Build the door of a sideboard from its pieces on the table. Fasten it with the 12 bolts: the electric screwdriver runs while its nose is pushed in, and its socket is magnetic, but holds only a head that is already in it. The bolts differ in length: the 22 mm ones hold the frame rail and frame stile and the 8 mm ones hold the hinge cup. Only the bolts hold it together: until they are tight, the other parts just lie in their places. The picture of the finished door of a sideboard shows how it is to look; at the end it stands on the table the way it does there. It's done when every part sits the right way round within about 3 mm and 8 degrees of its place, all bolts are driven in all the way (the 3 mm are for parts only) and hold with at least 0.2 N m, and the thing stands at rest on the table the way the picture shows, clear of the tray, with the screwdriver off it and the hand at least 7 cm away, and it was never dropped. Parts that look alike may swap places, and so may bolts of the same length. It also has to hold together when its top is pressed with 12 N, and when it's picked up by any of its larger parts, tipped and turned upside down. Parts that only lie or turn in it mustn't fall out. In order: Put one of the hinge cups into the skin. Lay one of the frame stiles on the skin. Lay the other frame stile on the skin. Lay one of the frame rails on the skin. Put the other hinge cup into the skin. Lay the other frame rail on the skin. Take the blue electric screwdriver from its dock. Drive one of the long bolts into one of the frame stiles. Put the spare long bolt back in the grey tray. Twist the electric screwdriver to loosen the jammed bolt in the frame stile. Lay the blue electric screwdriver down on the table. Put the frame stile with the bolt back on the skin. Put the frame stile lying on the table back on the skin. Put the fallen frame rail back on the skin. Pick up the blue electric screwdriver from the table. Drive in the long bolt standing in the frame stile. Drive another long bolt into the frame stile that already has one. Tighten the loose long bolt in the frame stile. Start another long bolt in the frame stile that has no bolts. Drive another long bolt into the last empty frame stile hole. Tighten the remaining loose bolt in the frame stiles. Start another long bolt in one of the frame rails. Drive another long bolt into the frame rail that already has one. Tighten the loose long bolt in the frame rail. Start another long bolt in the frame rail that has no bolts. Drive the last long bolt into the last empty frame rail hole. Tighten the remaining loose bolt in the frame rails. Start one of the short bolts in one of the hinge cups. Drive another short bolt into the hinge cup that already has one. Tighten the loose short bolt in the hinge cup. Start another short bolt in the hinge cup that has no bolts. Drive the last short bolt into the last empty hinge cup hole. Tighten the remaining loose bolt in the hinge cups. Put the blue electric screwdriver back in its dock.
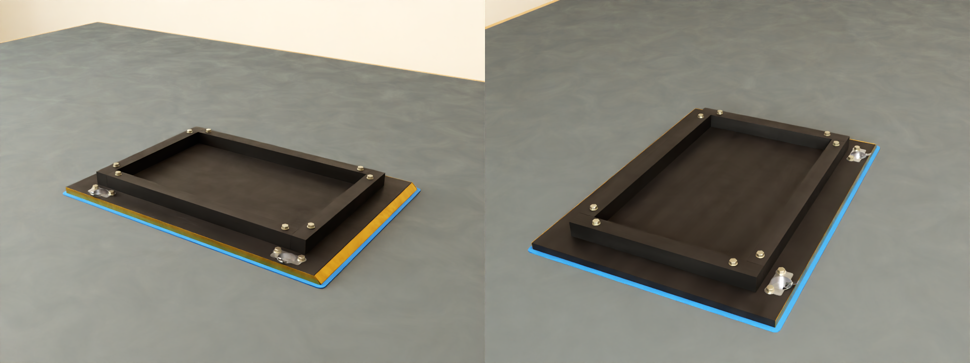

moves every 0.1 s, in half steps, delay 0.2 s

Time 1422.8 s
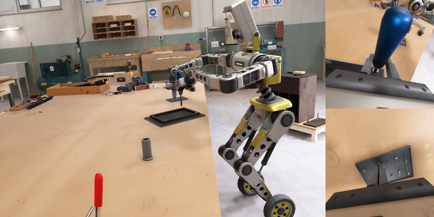C515 R516624794500600500596500528002e584555814 L523587709460552576589500546035e579565604

hold
hold
hold
hold
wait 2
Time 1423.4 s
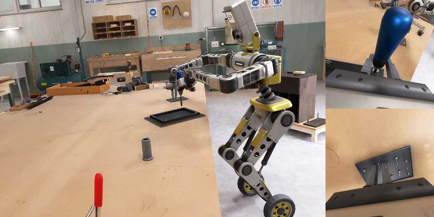C515 R516624794500600500596500528013e584555814 L523587709461552576589500546035e579565604

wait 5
R500498500
R503492500 L500500500
R500482500 L500502500
R499476498 L500506500
R499478498 L500506500
R502482499 L500506500
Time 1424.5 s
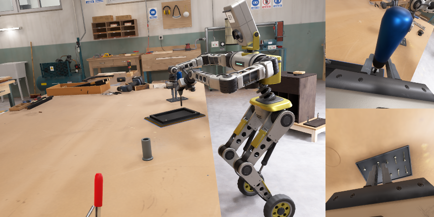C515 R516622794500600500596500528013e585554815 L523588709461552576589500546035e579565604

R500488500
L500502500
hold
hold
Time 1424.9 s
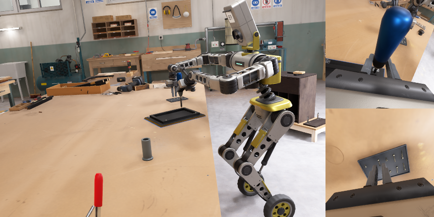C515 R516619794500600500596500528013e585554815 L523589709461552576589500546035e579566604

hold
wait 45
L500500500
hold
hold
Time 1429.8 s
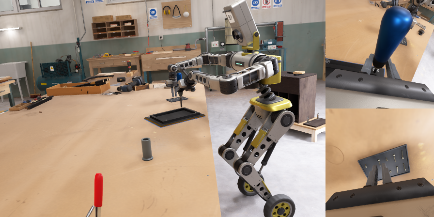C515 R516619794500600500596500528013e585554815 L523589709461552576589500546035e579566604

L501500502
L500502500
hold
L502504499
